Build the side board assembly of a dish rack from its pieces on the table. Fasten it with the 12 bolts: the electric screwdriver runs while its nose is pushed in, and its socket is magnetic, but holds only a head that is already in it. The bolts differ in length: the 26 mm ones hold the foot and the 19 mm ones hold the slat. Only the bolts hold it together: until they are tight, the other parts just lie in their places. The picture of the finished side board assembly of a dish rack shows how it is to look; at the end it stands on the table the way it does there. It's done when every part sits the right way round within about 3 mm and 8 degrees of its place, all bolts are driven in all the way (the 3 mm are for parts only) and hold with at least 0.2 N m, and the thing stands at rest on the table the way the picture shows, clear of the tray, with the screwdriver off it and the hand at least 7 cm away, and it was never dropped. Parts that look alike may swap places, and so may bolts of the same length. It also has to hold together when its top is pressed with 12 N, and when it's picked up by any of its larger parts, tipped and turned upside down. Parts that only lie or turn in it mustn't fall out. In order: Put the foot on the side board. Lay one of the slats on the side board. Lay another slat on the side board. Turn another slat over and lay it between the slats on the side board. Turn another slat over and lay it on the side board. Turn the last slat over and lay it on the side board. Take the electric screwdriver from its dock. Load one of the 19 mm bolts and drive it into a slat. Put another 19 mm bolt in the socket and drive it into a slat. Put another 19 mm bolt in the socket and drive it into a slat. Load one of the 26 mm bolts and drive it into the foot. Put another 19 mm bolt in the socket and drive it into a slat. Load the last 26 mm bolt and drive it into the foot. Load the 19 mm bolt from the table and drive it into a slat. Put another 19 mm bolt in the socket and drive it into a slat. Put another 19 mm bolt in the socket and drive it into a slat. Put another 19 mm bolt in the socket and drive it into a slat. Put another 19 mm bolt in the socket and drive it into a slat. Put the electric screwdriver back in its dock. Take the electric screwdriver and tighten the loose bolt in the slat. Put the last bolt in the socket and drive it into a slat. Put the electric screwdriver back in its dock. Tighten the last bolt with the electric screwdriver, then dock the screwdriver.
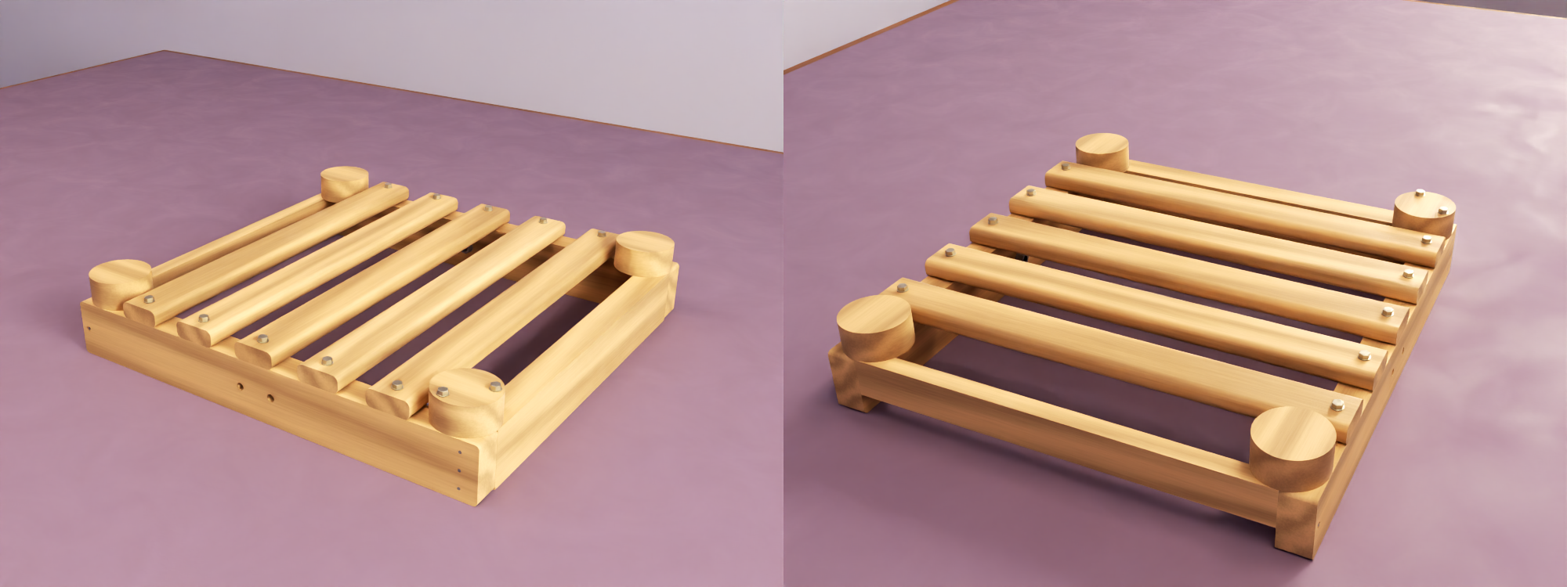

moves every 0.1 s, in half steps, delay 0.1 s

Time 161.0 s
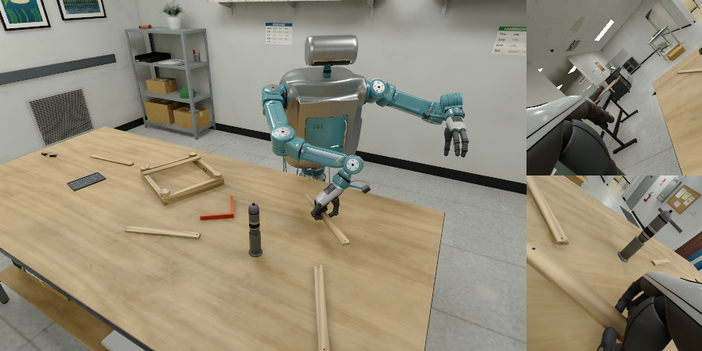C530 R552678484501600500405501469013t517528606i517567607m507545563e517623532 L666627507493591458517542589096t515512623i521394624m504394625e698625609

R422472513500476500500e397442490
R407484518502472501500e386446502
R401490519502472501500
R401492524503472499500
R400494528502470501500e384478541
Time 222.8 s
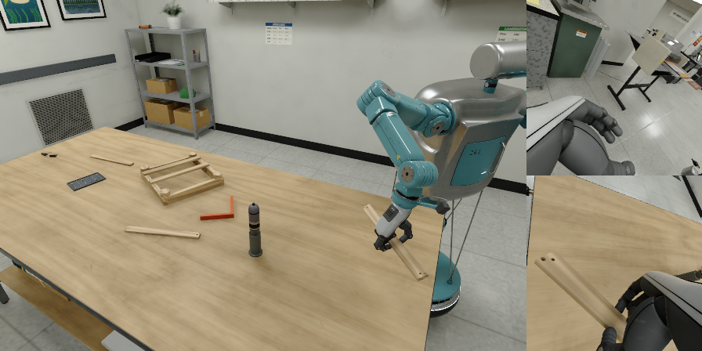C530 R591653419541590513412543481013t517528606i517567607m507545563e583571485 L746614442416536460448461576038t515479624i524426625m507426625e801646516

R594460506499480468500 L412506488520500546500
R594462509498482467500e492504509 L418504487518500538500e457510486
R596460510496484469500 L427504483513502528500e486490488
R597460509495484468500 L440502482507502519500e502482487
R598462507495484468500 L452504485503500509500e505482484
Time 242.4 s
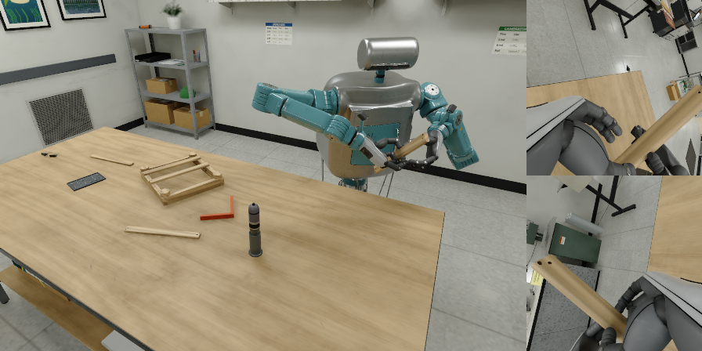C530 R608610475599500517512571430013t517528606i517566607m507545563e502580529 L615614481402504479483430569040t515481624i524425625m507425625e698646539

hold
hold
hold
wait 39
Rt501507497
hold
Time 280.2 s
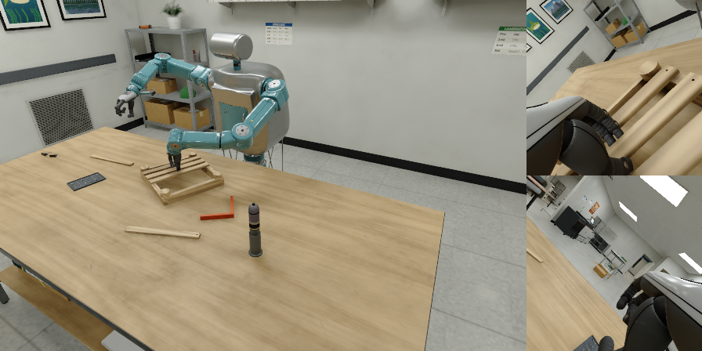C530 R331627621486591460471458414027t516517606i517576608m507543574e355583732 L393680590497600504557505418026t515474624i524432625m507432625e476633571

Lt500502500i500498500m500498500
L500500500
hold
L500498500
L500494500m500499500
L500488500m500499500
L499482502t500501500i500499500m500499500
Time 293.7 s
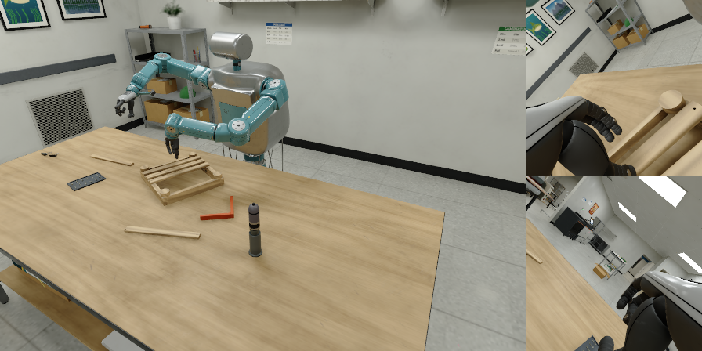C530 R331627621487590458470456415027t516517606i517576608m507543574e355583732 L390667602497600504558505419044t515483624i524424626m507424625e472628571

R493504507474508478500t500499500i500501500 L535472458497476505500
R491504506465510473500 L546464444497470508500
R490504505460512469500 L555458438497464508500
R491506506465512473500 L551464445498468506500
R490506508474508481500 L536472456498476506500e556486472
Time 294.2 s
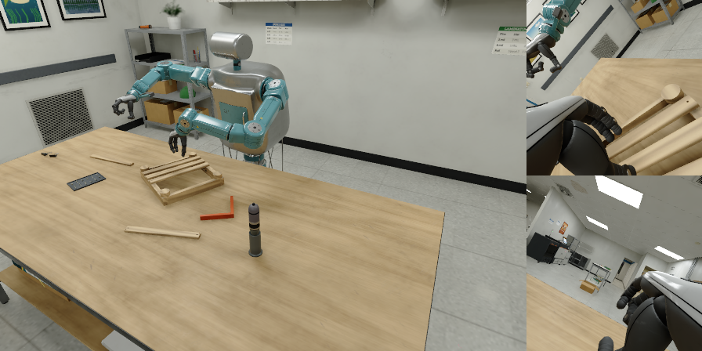C530 R330627622501576435452444433029t516517607i516577608m507543574e356595738 L401658589490600499577507436044t515483624i524424626m507424625e488628561

R491504506483506486500 L527478465499482504500
R490504505486506488500 L526478467498482503500
R490504505488506490500 L529478466498482503500
R478512512492508495500 L541472453500474507500
R463522516499510502500 L552464436501466510500
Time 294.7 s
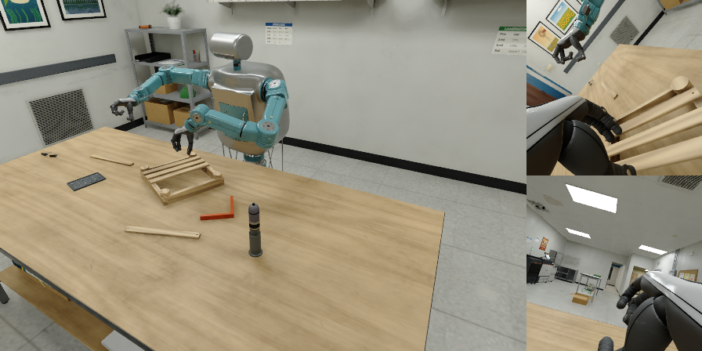C530 R327628623506566425442441444029t516517607i517577608m507543574e357601741 L408651579486599496587510451044t515483624i524424626m507424625e501625556

R455530518511510509500 L554464432501466510500
R451536520522508514500 L549468439500468507500
R448540521530506517500 L546470441500470507500
R444552520537502517500 L553470434501466510500
R440566523543500518500 L562470428501462513500
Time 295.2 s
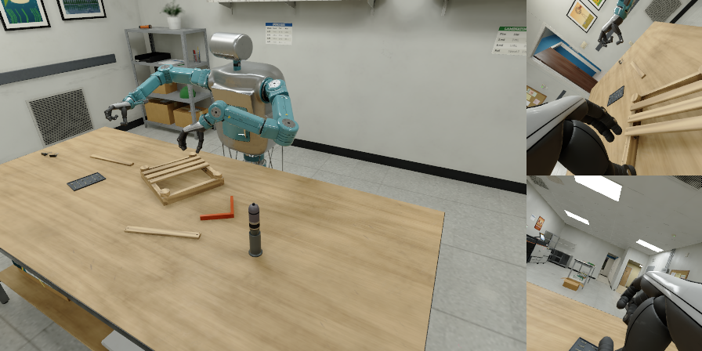C530 R314638629493577436443444439029t516517607i517577608m507543574e357600740 L422642562479597491596519480044t515483624i524424626m507424625e520622554

R439574524545498515500 L566468424503462514500
R442580522547494509500 L566466421503462514500
R447584518547492502500 L564468420503462514500e578472520
R452590514544490498500 L566472421505462515500
R460594510543488492500 L567472420505460515500
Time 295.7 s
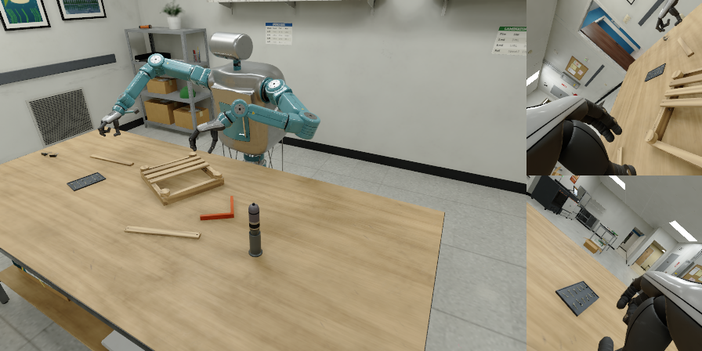C530 R298659636489595471451470418029t516517607i517577608m507543574e351584721 L439634541471594484594531515044t515483624i524424626m507424625e542617557

R468594508539488487500 L564476420505462515500
R478584500531490489500 L558478430505466515500
R487576498523492491500 L549480444504472512500
R494564498513496494500 L533484460502480508500
R498552499 L520492473501488506500
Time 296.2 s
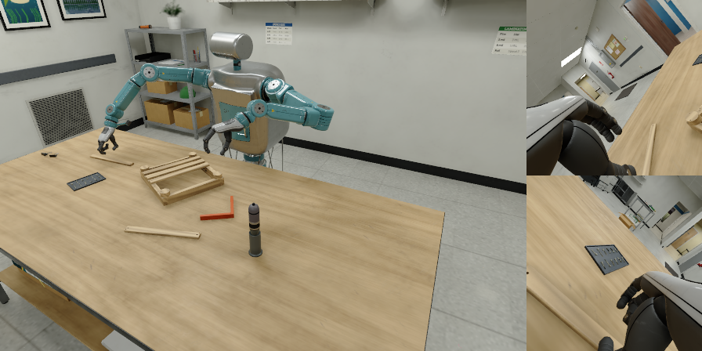C530 R292682638500600499459499409029t516517607i517577608m507543574e349588689 L454627523465591479580541543044t515483624i524424626m507424625e557611563

R498534499e500528486 L509498487501494503500
R498518499
L500500500
hold
hold
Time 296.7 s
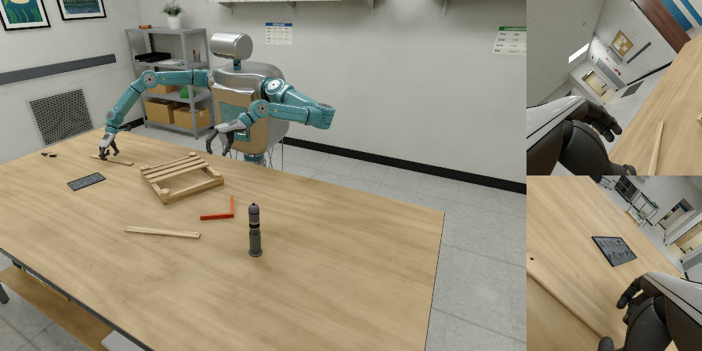C530 R292688638500600500459500409029t516517607i517577608m507543574e349595685 L455627520464591478578542546044t515483624i524424626m507424625e558610564

hold
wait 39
R503502499
R513504494501498498500
R523506491
R525506490
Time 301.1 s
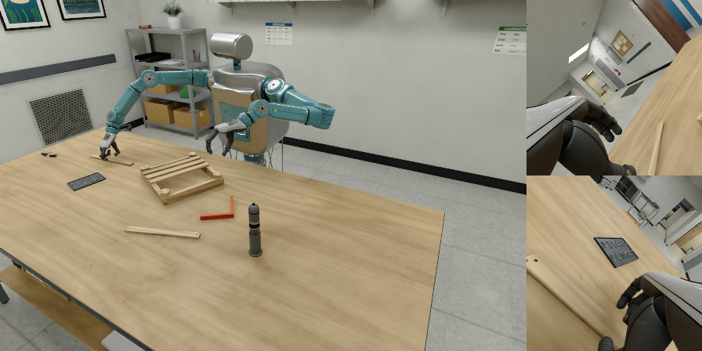C530 R294689637500600500460500409029t516517607i517577608m507543574e349595685 L455627520464591478578542546044t515483624i524424626m507424625e558610564

R520504494
R511502498500498500500
hold
hold
hold
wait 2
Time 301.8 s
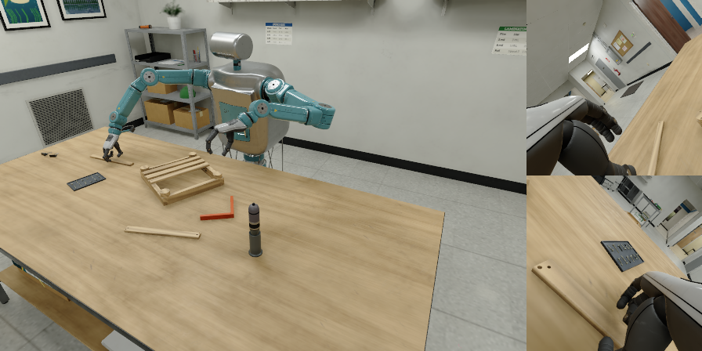C530 R298690636500600500460500408029t516517607i517577608m507543574e349593685 L455627520464591478578542546044t515483624i524424626m507424625e558610564

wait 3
Rt500501500i500498500
R498502499500502500500t500502500
R499506497t500505499i500495499m500500498
R499508497t501508499i501493498m500500497
R498510499t501508498i501492498m500500497
R502512501t500499500i500501501m500500502e502506487
R502510501t500496501i499504502e508500469
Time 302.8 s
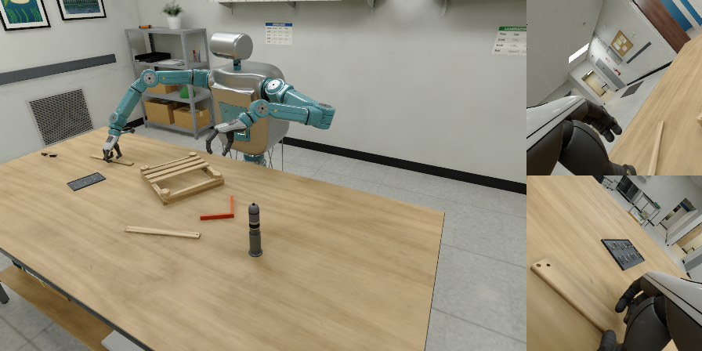C530 R297692635500600500459500409016t517525605i517568606m507543571e349595685 L455627520464591478578542546044t515483624i524424626m507424625e558610564

Re508498469
R498500499
hold
hold
hold
hold
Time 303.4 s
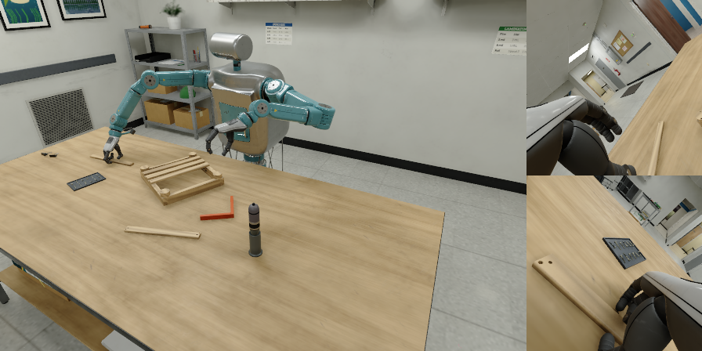C530 R297693635500600500460500409023t517520606i516573608m507543574e350595680 L455627520464591478578542546044t515483624i524424626m507424625e558610564

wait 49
Rt500501500i500499500
Rt500505500i500495500
hold
Ri501495500
Rt500502500i500496500
Ri500497500
Rt500499499i500498499
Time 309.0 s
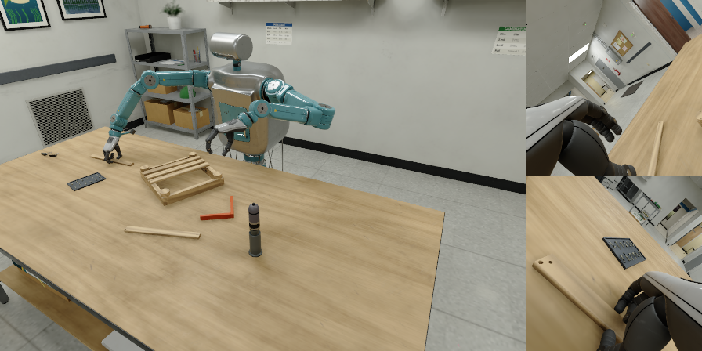C530 R297693635500600500459500409015t517525607i517567608m507543574e350595680 L455627520464591478578542546044t515483624i524424626m507424625e558610564

Rt500502499i501496498m500500498
Rt500505498i501494497m500500497
Rt500502499i500498499m500500499
Rt500499500i500501501m500500502
R500500500t500498500i500502501
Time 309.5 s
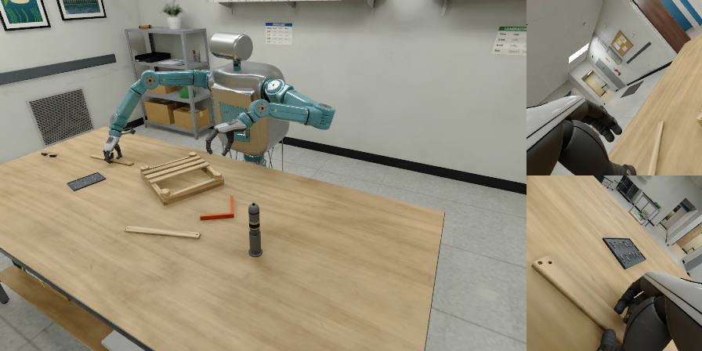C530 R297693636500600500459500409014t517526606i517566607m507543572e350595680 L455627520464591478578542546044t515483624i524424626m507424625e558610564

Rt500497500i500503500
Rt500497501i500503500
Rt499495501i499507500
hold
Rt500498500
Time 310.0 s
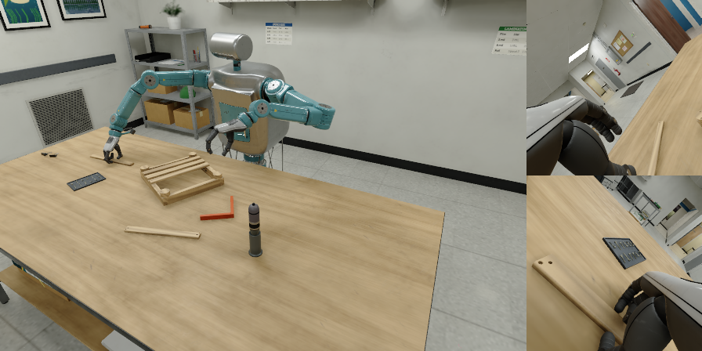C530 R297693635500600500460500409021t517521607i517570608m507543574e350595680 L455627520464591478578542546044t515483624i524424626m507424625e558610564

hold
hold
R500494500t500497500i500503500
R502484501
R502470501e500472514
R500458500
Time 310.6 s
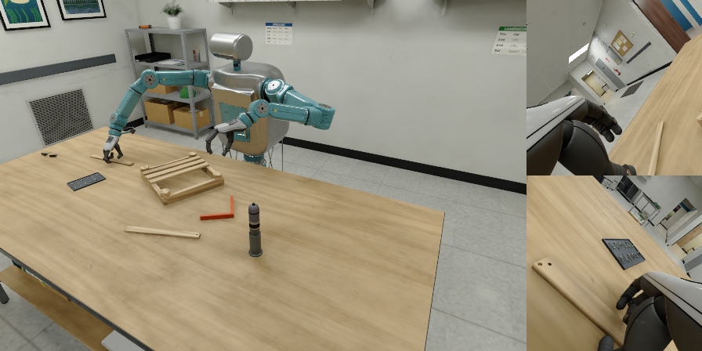C530 R298691636500600500459500409028t516517607i516577608m507543574e350593680 L455627520464591478578542546044t515483624i524424626m507424625e558610564

R500454500e502462518
R501454498
R500462500e503470514
R498474499 Le502494501
R498486499
